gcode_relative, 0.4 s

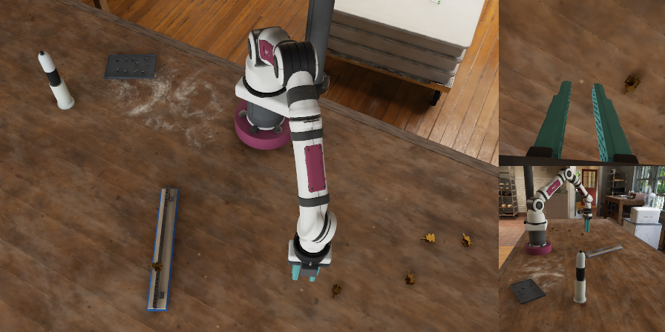R 367 288 822, 0 -1 -100, -41 91 -1, 25. Camera 763 382 1848, -48 -27 -84, -49 87 -1

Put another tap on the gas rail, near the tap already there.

G91 G1 X-23.6 Y59.3 Z-11.0 A-0.3 B-0.1 C-19.2 S24.8
